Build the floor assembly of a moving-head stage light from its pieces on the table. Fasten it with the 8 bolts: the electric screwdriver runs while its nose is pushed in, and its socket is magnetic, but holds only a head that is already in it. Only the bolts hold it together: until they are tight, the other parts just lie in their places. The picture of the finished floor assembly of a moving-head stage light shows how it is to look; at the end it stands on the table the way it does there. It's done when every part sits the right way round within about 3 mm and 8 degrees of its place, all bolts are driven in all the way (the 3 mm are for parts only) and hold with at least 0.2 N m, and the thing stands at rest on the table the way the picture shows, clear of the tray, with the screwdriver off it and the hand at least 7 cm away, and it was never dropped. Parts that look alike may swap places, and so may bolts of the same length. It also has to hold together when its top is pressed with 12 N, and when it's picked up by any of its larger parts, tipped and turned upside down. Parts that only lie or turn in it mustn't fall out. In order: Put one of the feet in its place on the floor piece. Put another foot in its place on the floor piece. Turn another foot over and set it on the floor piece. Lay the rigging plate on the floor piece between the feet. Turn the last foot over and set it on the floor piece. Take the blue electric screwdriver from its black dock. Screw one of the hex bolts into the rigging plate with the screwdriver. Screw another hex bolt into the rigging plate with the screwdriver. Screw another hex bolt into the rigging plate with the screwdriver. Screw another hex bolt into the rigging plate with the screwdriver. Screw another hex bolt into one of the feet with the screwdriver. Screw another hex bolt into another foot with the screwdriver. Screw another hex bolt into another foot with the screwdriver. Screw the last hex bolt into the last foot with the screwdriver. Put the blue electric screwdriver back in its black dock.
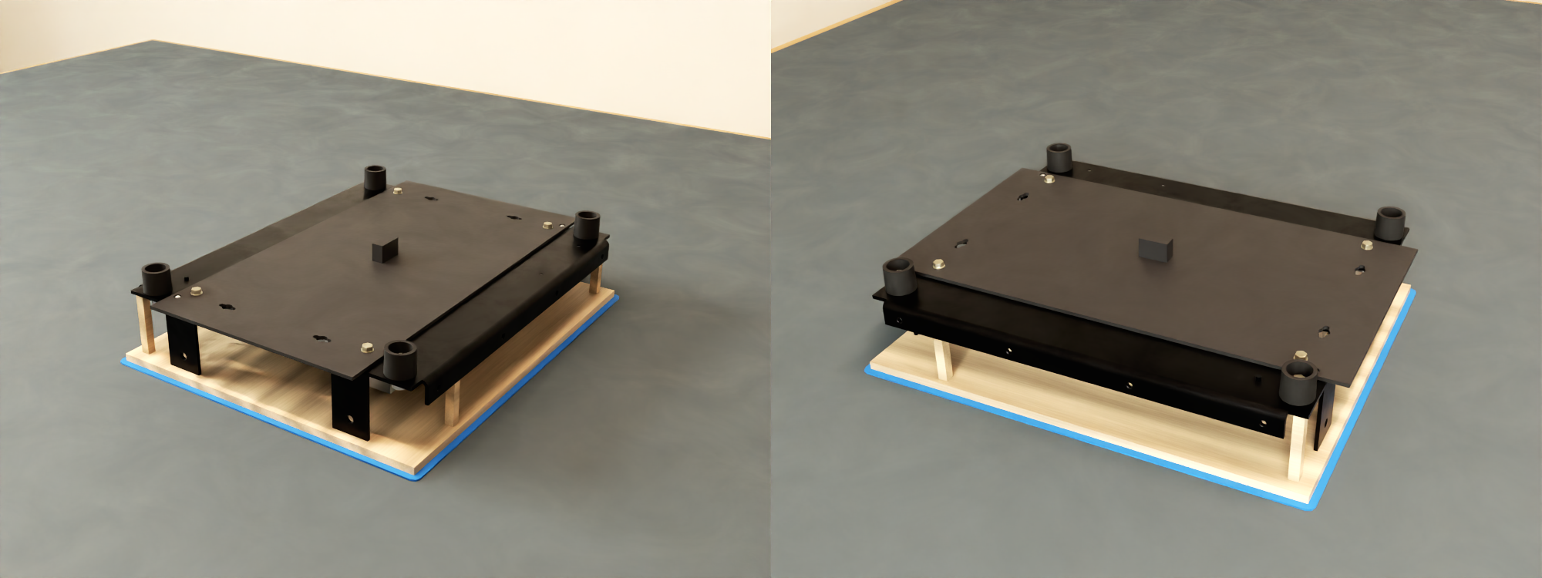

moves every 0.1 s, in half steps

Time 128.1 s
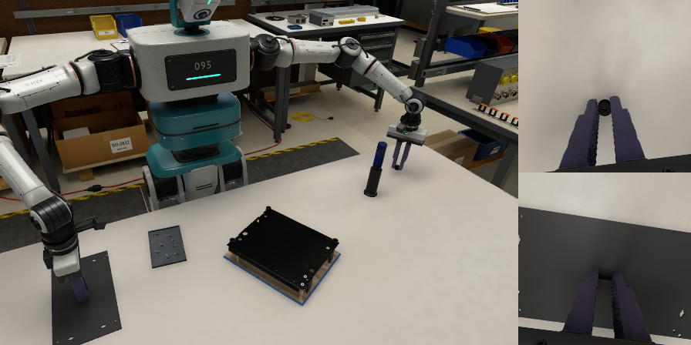C534 R393690395499600501543501410017e346581433 L640683540498600501416498554016e579583572

L442444487
L423452481
L413460477
L409462473
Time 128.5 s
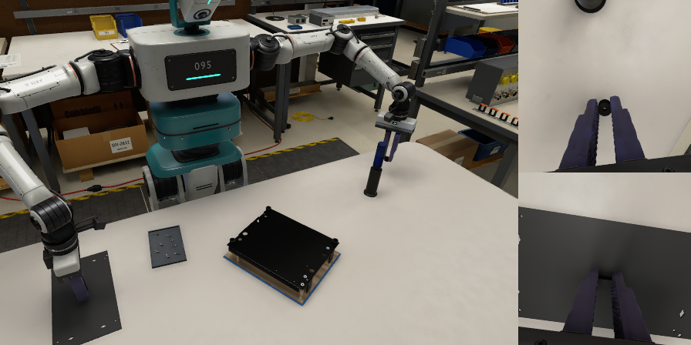C534 R393690395499600501543501410017e346581433 L625672536499600501416499554016e573574585

L408468470
L408474463
L410484456e491498512
L412494451
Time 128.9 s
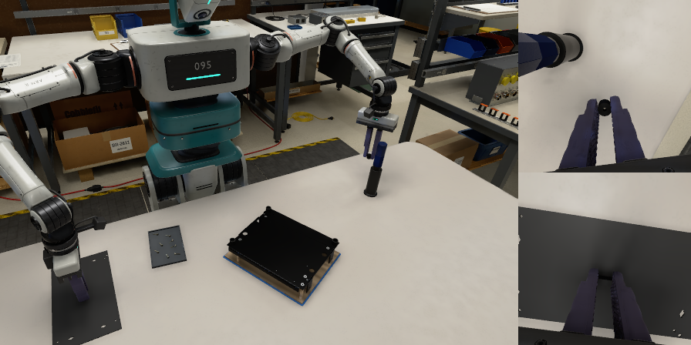C534 R393690395499600500543501410017e346581433 L605666529499600501416498554016e569570590

L414500446
L417502443
L420502440
L421504435
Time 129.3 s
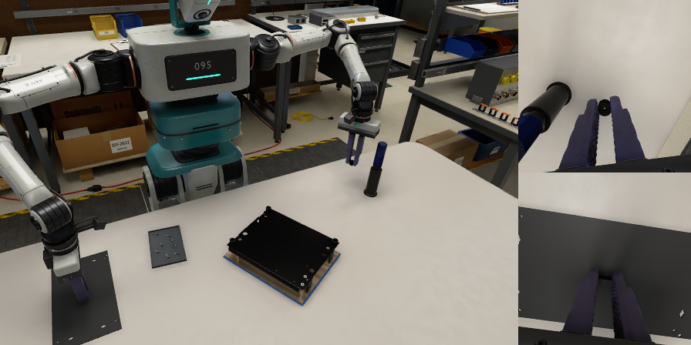C534 R393690395499600500543501410017e346581433 L586666516498600501416498554016e571573587

L426504431
L429506428
L432510425
L436514423
